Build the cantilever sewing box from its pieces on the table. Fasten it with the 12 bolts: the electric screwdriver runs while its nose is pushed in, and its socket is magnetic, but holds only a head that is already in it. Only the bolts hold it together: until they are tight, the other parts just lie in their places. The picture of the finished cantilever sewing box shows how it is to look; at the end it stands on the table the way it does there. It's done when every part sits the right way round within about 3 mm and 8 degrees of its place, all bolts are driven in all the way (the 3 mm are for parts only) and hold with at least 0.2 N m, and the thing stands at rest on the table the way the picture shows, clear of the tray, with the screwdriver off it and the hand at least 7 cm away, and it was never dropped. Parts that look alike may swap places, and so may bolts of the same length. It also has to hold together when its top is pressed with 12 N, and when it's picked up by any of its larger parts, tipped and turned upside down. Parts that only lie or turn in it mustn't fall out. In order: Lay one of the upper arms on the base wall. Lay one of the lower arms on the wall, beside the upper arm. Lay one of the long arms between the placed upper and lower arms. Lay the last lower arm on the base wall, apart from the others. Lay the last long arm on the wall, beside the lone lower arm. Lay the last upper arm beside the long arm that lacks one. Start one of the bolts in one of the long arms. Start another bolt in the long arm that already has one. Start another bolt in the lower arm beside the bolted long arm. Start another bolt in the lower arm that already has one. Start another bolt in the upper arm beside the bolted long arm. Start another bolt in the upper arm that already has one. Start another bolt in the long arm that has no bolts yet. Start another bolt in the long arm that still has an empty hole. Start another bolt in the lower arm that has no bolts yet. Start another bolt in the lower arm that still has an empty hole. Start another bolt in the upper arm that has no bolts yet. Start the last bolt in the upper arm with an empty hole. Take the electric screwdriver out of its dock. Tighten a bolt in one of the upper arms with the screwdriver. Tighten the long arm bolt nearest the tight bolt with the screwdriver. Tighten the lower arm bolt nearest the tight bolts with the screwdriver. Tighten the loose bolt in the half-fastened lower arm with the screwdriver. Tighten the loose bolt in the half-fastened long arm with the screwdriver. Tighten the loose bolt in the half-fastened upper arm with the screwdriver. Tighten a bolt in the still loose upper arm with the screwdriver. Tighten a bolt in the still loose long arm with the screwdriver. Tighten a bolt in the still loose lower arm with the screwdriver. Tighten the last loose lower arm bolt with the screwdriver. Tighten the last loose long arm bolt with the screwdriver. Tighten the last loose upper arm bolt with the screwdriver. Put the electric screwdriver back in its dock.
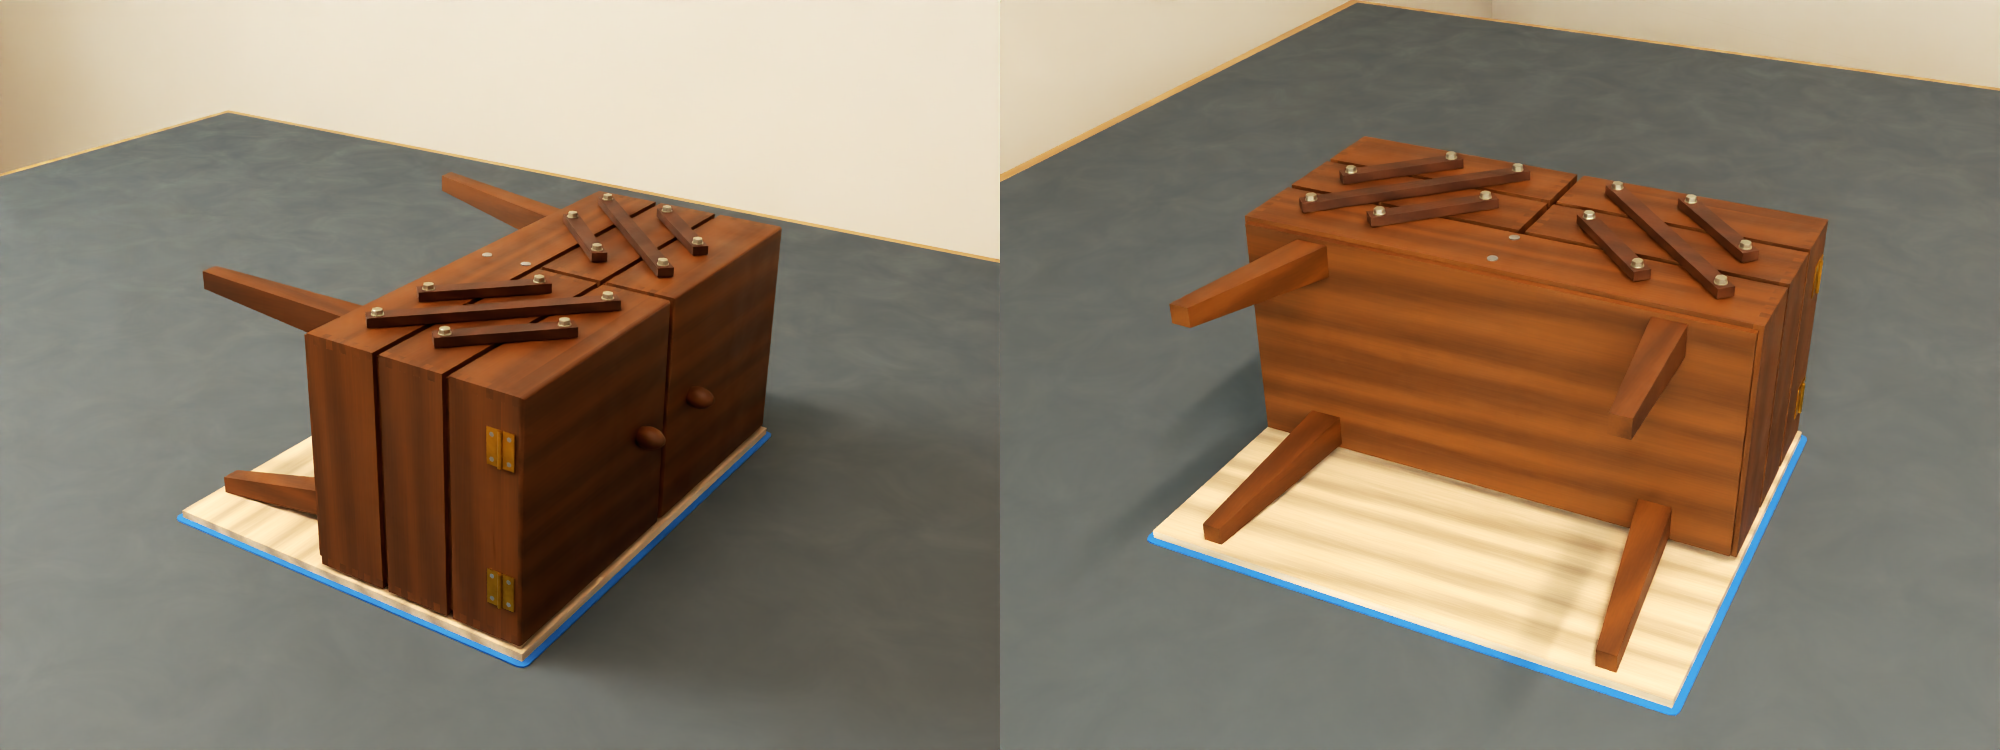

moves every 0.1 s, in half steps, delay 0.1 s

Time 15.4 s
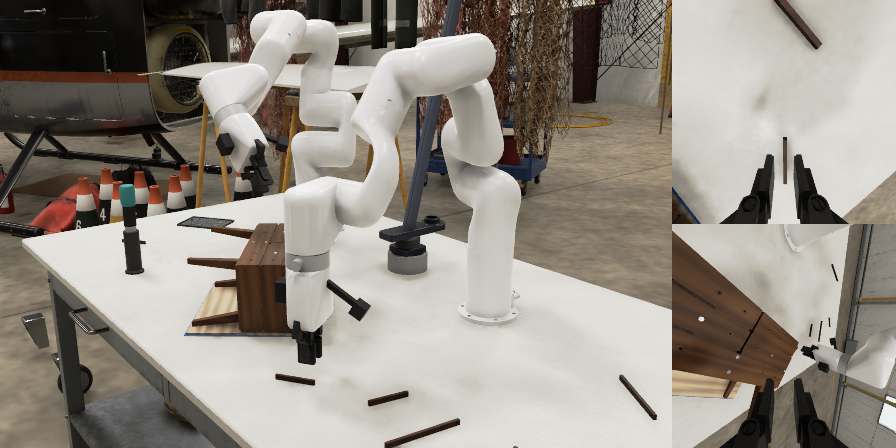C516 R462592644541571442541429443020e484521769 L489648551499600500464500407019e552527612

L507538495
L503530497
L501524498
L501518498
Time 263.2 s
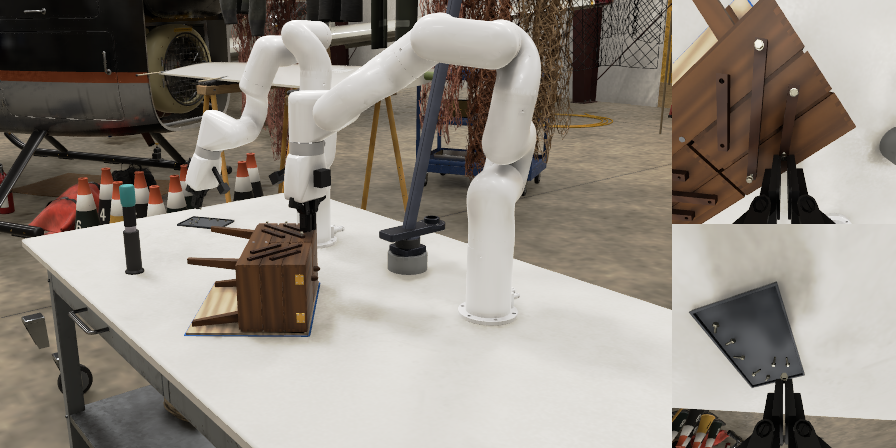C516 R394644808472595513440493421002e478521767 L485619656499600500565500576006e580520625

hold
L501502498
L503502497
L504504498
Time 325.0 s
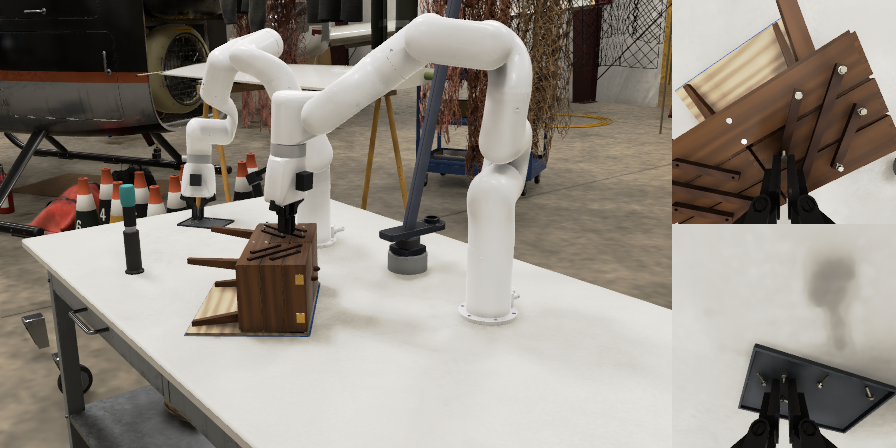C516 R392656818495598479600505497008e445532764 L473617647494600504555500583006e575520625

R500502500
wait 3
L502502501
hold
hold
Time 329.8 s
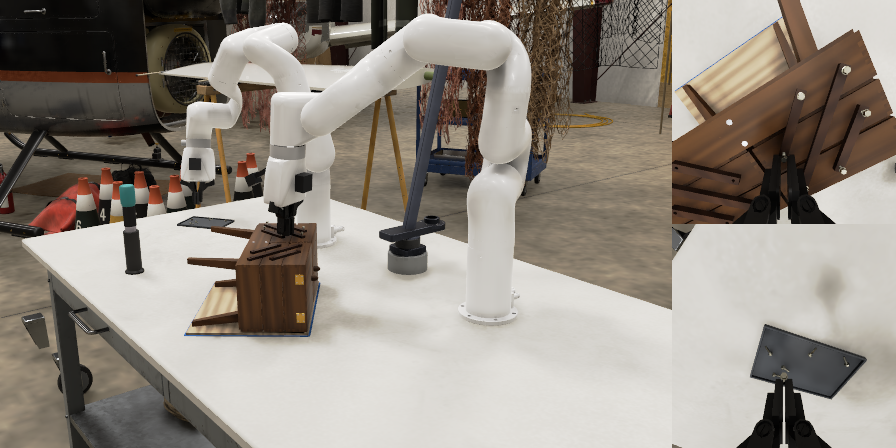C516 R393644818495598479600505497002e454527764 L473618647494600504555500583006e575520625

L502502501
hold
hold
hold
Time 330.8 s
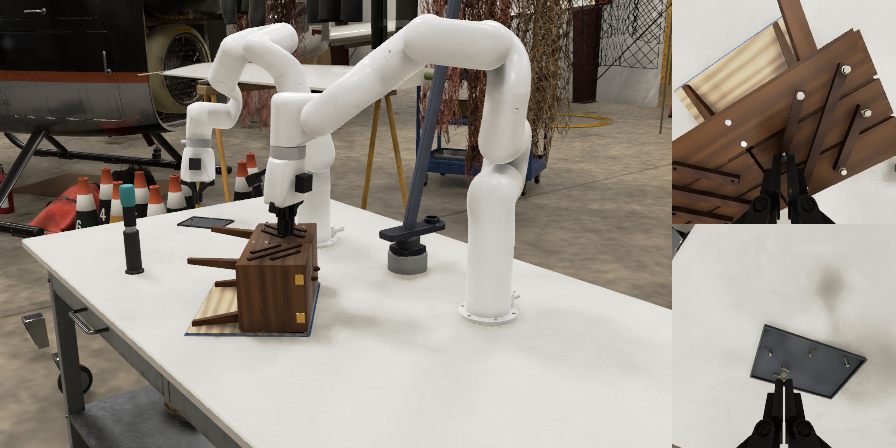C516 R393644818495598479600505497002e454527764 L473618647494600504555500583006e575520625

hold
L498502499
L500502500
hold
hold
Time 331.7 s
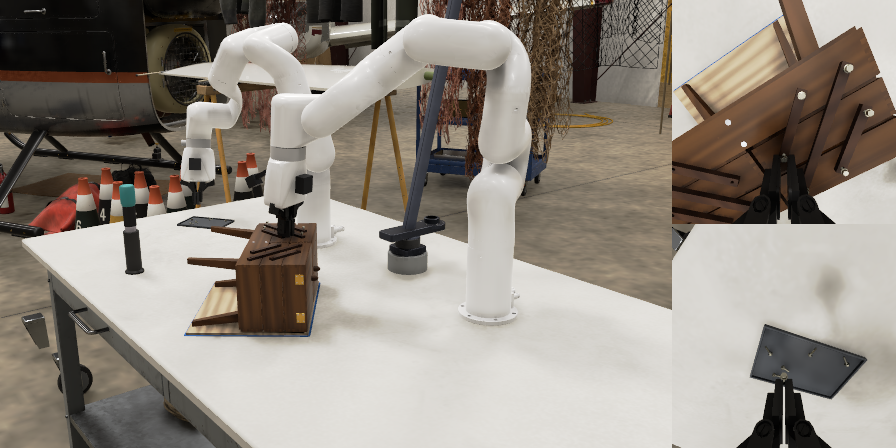C516 R393644818495598479600505497002e454527764 L473619646494600504555500583006e575520625

L499502502
L498502499
L501502498
hold
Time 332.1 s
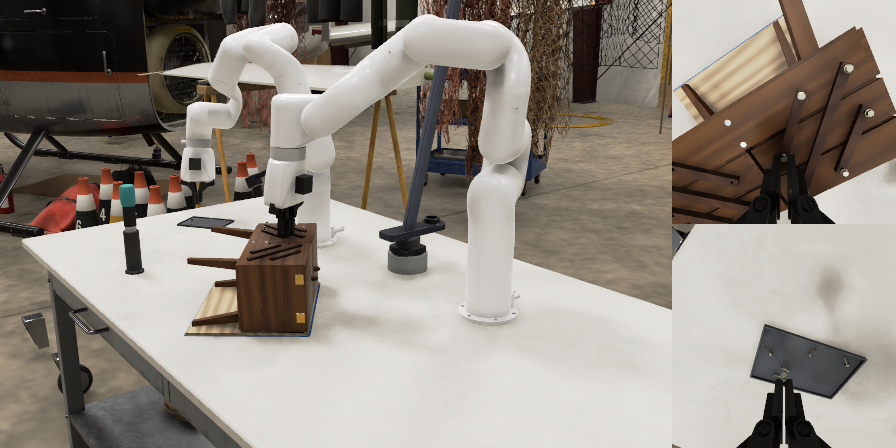C516 R393644818495598479600505497002e454527764 L473619646494600504555500583006e575520625

L502502501
L500502500
L498502499
hold
L501504498
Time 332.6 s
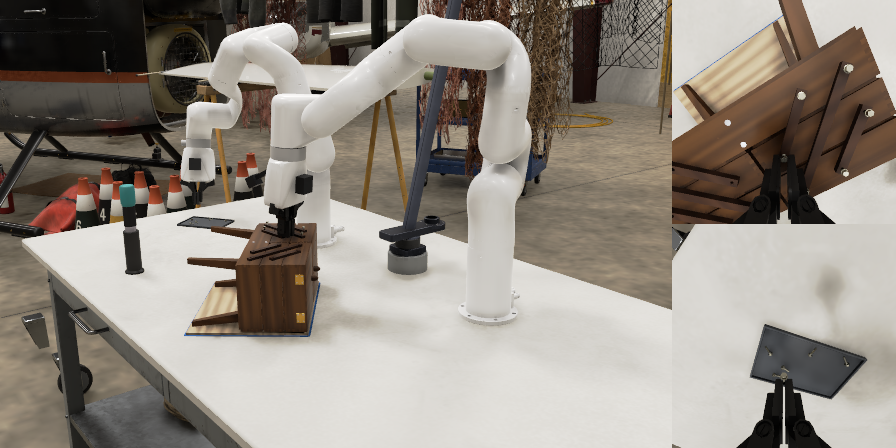C516 R393644818495598479600505497002e454527764 L473619646494600504555500583006e575520625

hold
L500506500
hold
hold
hold
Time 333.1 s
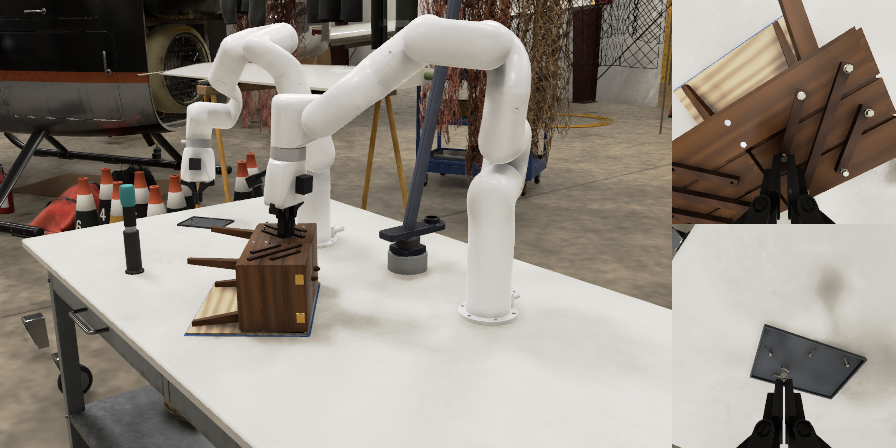C516 R393644818495598479600505497002e454527764 L473619646494600504555500583006e575520625

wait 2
L500506500500502500500
L498506499500522500500
L498506496500548500500
L494506495498578499500
L491506495498598499500
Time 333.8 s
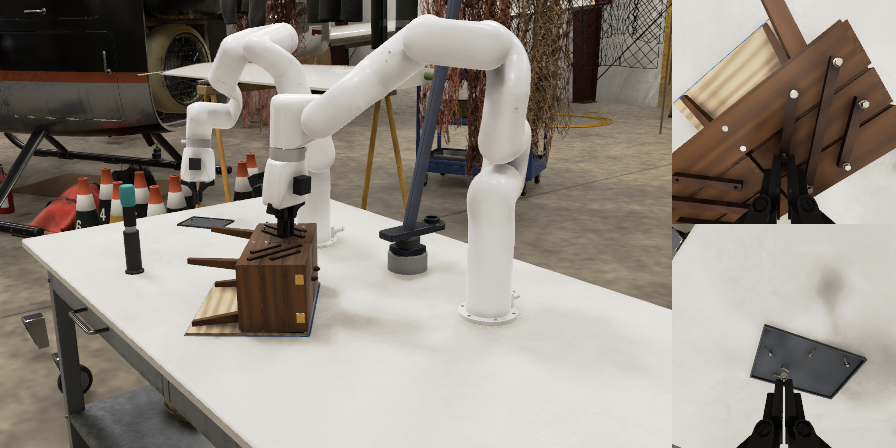C516 R393644818495598479600505497002e454527764 L473619646494600505568500573006e574520625

L490506497500608500500
L488506498499612502500
L489506501499614502500
L489506504499616502500
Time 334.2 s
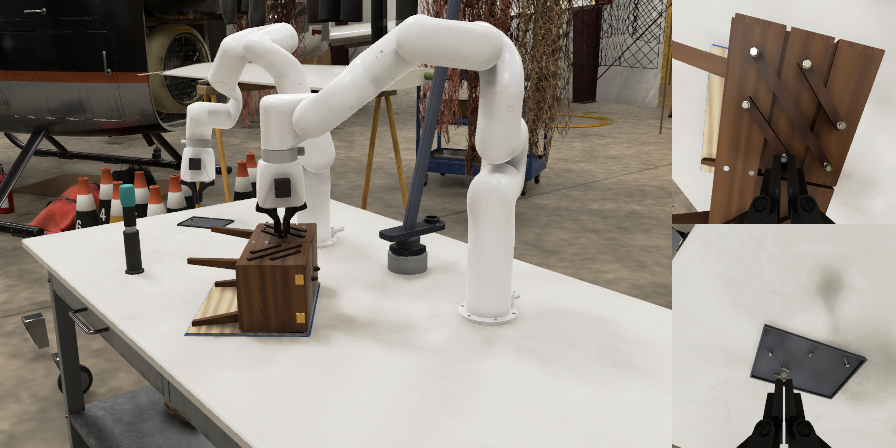C516 R393644818495598479600505497002e454527764 L471619645499600507600500507006e570521627

L491506505500618500500
L492506506500614500500
L492506509500618500500
L495506509500614500500
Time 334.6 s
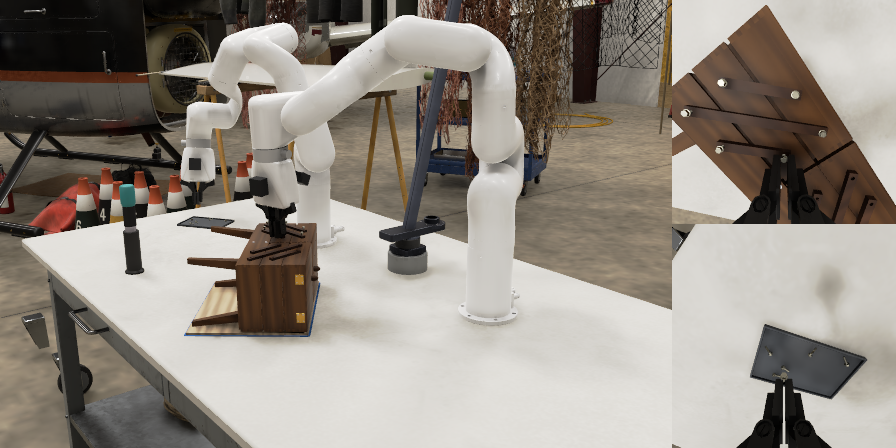C516 R393644818495598479600505497002e454527764 L468619646505600505571500430006e565522629

L498506512500616500500
L501506511502616501500
L504506511502616501500
L507508511500618500500
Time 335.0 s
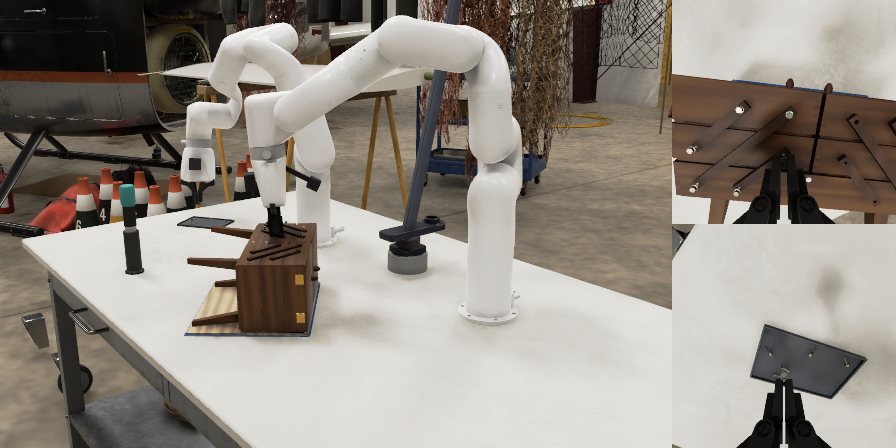C516 R393644818495598479600505497002e454527764 L468619648506600500496500400006e563522630

L508508509500616500500
L511506509501614498500
L513506506501614498500
L515506504501616498500
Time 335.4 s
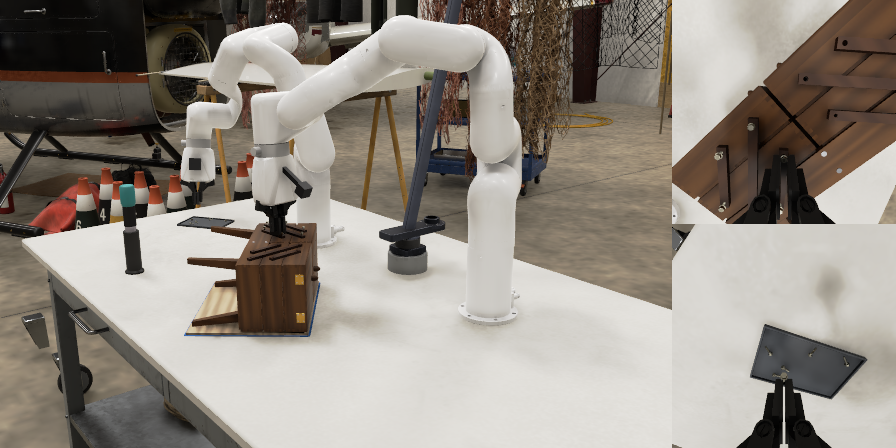C516 R393644818495598479600505497002e454527764 L469619651503600495423499436006e565522630

L514506501500618497500
L516506500500618497500
L514506496500614497500
L515506494498610499500
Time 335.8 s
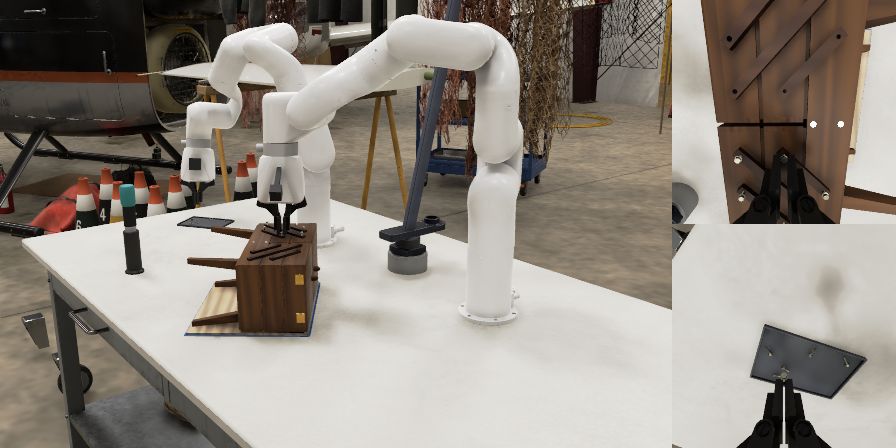C516 R393644818495598479600505497002e454527764 L471619651498600494401499515006e569521629

L509504495498580499500
L505502497498544499500
L501500498498518499500
L500498500
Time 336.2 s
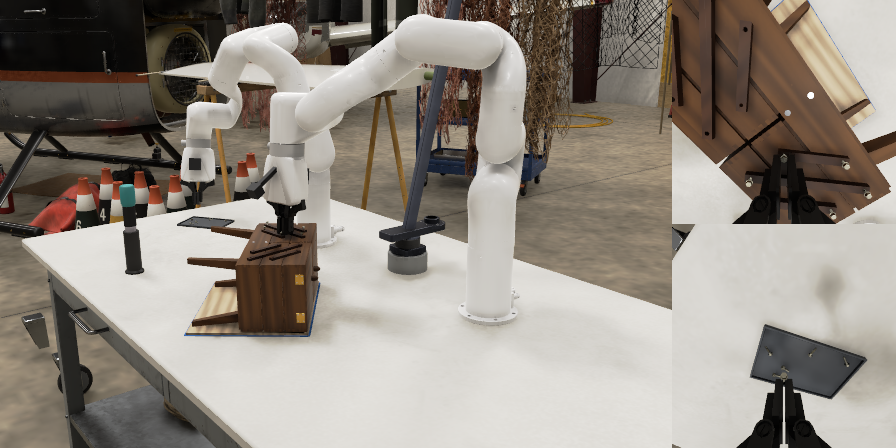C516 R393644818495598479600505497002e454527764 L473619651495600495425499567006e572521628

hold
hold
hold
hold
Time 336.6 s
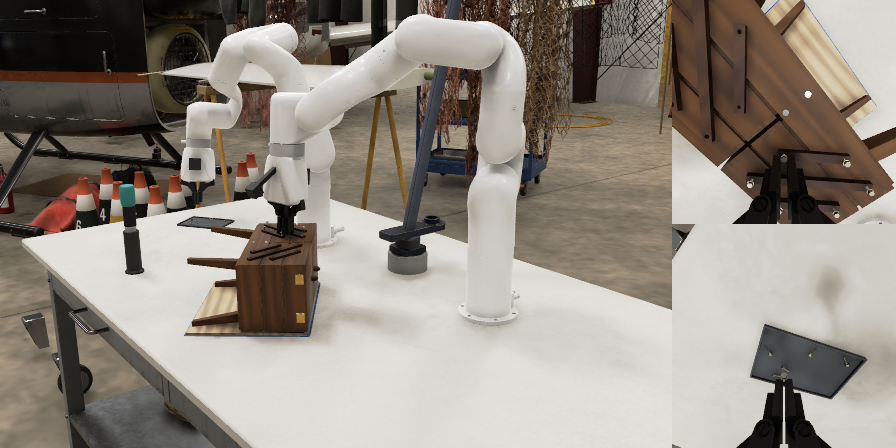C516 R393644818495598479600505497002e454527764 L473619651495600495427500569006e572521628

hold
hold
L501502498
L501504498500510500500
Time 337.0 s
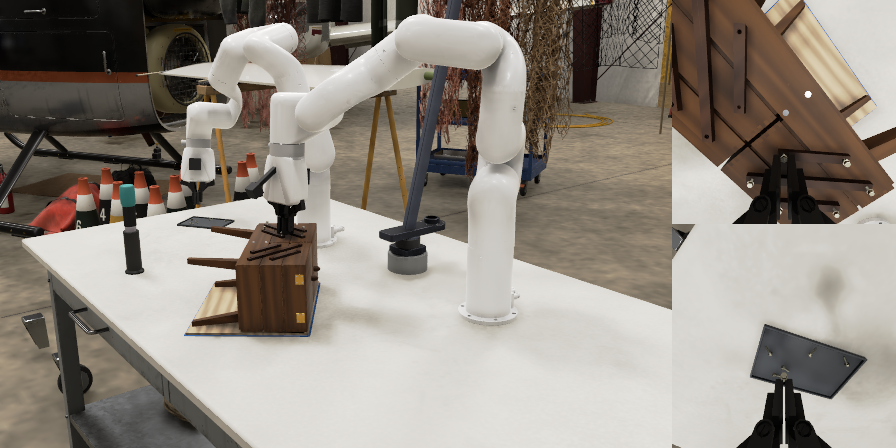C516 R393644818495598479600505497002e454527764 L473619651495600495427500568006e572521628

L504504495500530500500
L505504494500548500500
L505504494501558498500
L505504494498558499500
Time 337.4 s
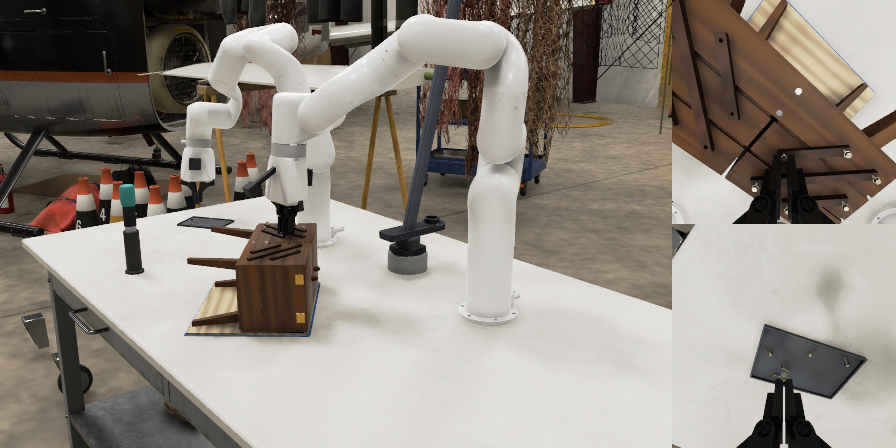C516 R393644818495598479600505497002e454527764 L473619650493600497442499581006e574520627

L504502493498556499500
L502502494498546499514
L501502496498526499506
hold
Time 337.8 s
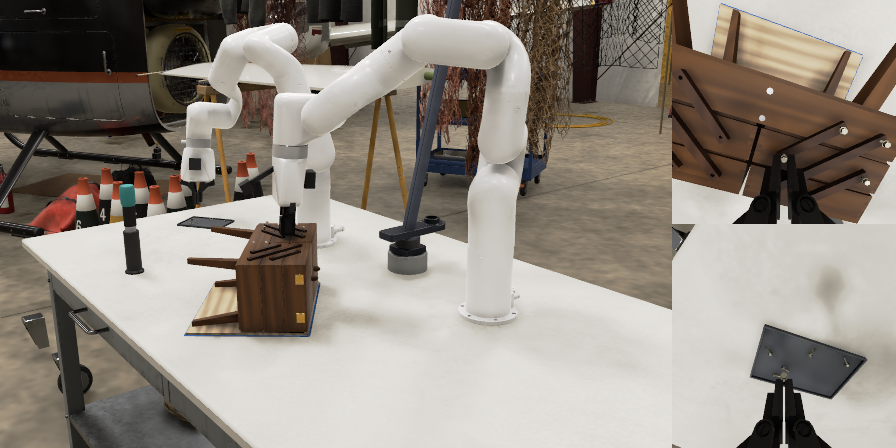C516 R393644818495598479600505497002e454527764 L474619649493600499478499598006e575520627

hold
L502502501
hold
hold
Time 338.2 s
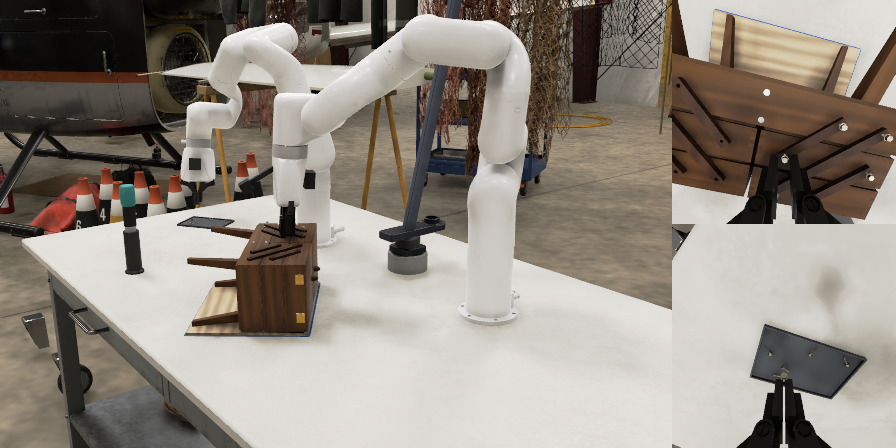C516 R393644818495598479600505497002e454527764 L474619648493600499481500598012e575520627

hold
hold
hold
hold
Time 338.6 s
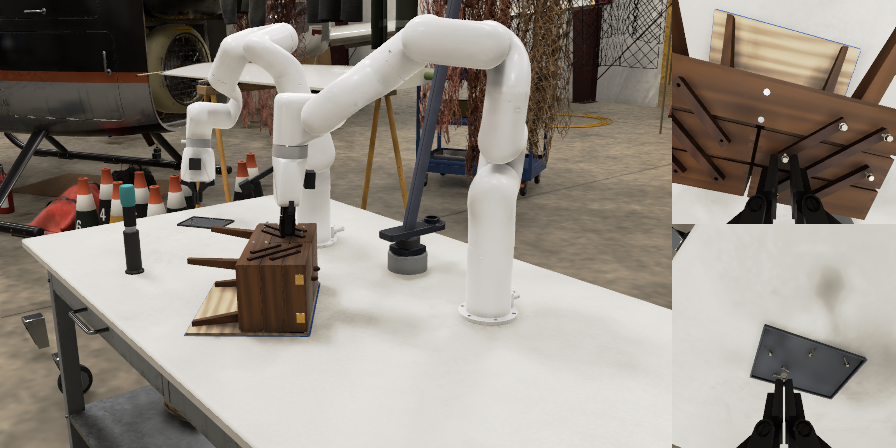C516 R393644818495598479600505497002e454527764 L474619649493600499481500598012e575520627

R502496491497506497500 L500492500
R508492481495514493500 L499478502500496500500
R515484463491526485500 L492466509502472501500
R522476451486538479500 L489468520504442501500
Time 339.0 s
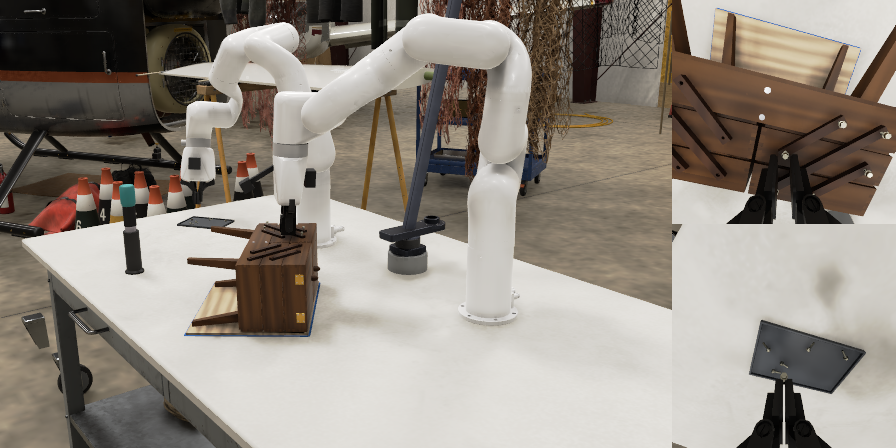C516 R393643816496597478600502492002e456526764 L474617649493600499480500598012e576520626

R527468435483546473500 L487474528506418499500
R534466433484550469500 L483478530506406499500
R535466425485552465500 L482480535506402499500
R533466424485552462500 L484480536506400499500
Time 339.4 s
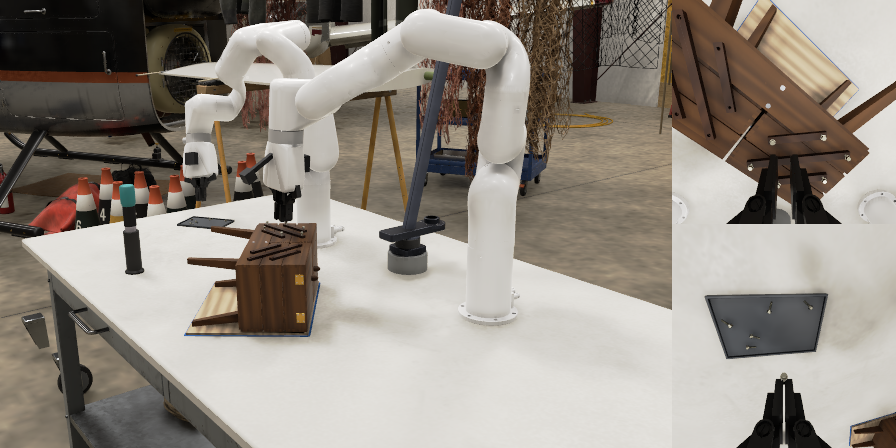C516 R399637804504595468591483462002e464523764 L471611654494600499433497574012e574520628

R535466423485550462500 L484480536507400501500
R536464424488550461500 L485480534507400501500
R537464427490548458500 L482480535506400499500
R536464424490548456500 L481480536506398499500
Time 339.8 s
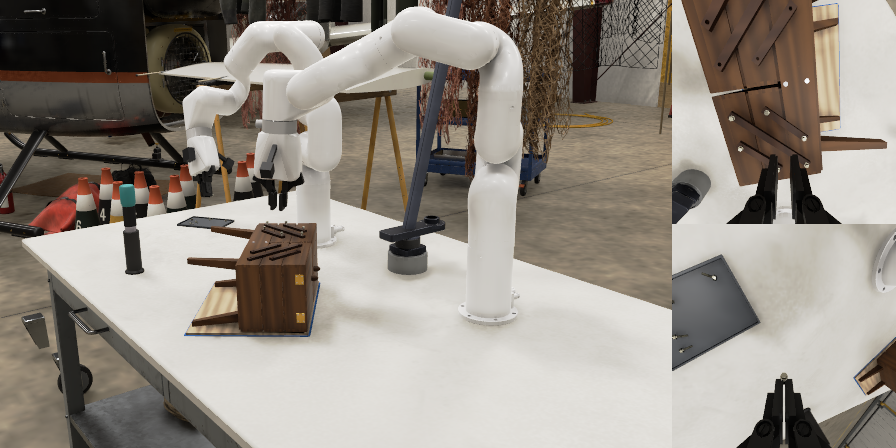C516 R406630788514588456563457435002e475521767 L468607661494600500401494510012e570521629

R534464424493546455500 L482480535506398499500
R535466425494544454500 L482480535506400499500
R535468423495542452500 L483480533504400498500
R533468424496542451500 L484480536504398498500
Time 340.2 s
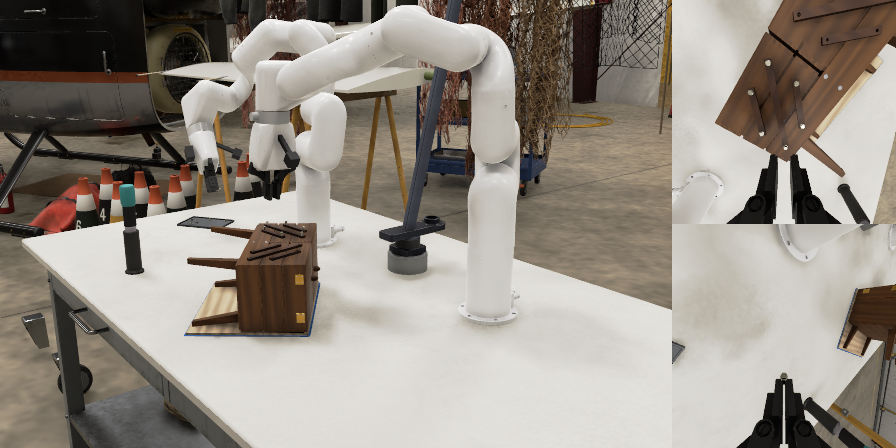C516 R413623773525580445521440423002e483521770 L464603669495600500420496440012e565522632

R533466424498542449500 L484480536503398500500
R534464427498540449500 L482482535503400500500
R531464427499538448500 L482482537503398500500
R528468427502534447500 L482480535503398500500
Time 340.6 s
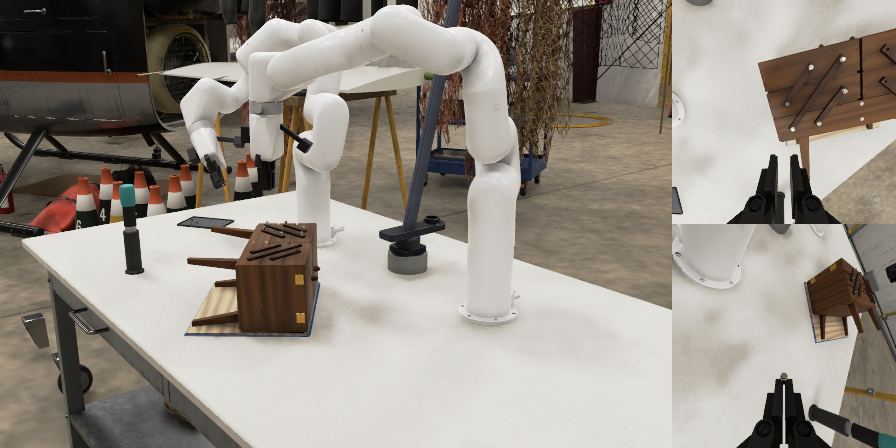C516 R420616757533568435475440424002e488521771 L460599676496600500482499402012e560524634

R532468423503532443500 L482478535503398500500
R536464424503532443500 L481478536503400500500e477512525
R538466422504530444500 L482480535503400500500
R536466421506528445500 L484480536503400500500
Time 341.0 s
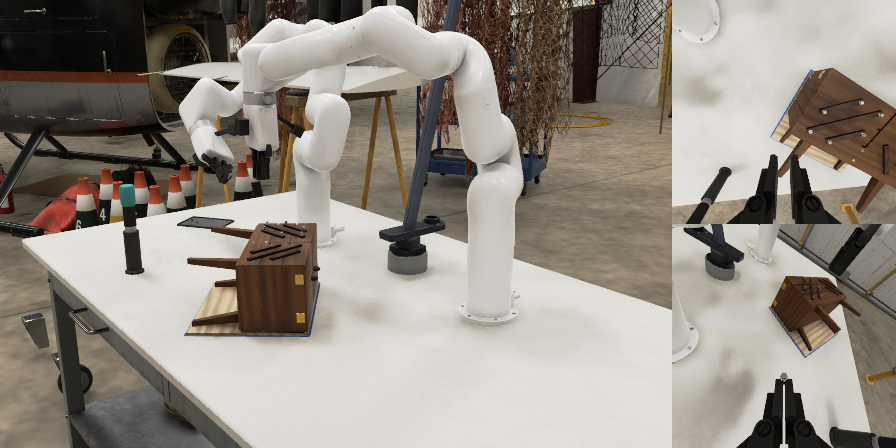C516 R427609741542555427437460434002e491521771 L456594683497600500553501415012e554526638

R537470417506524445500 L482480535501396498500
R536472421505520453500 L484480536501398498500
R541482425502514466500 L484482539501400498500
R541488428501508480500 L480482540501400498500
